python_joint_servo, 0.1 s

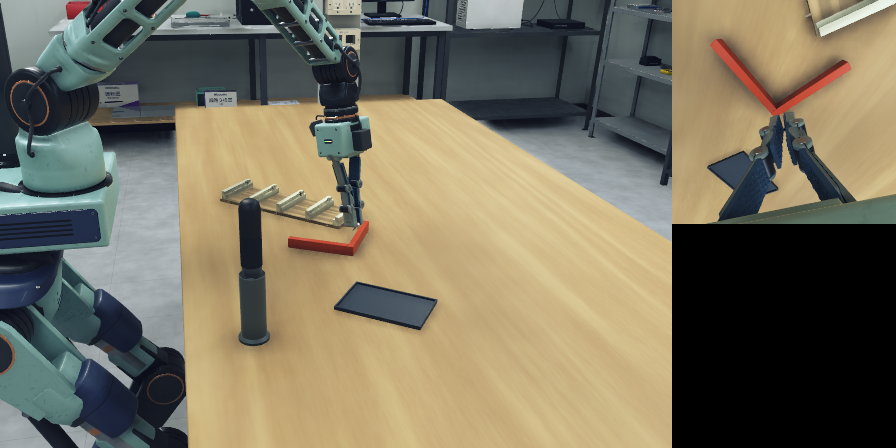R joints 32 45 49 107 -59 52 -82, 533 -2 835, 10 -16 -98, 76 65 -3, 6. Torso joints 305. Base. Camera 230 -1149 1330, 21 89 -40, 97 -22 2
arm.servo_j([0.557, 0.790, 0.863, 1.865, -1.028, 0.912, -1.424])
arm.gripper.move(0.006)
torso.move(0.305)
base.move(0.000, 0.000, 0.000)

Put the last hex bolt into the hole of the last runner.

arm.servo_j([0.323, 0.749, 0.776, 1.918, -1.192, 0.924, -1.143])
arm.gripper.move(0.000)
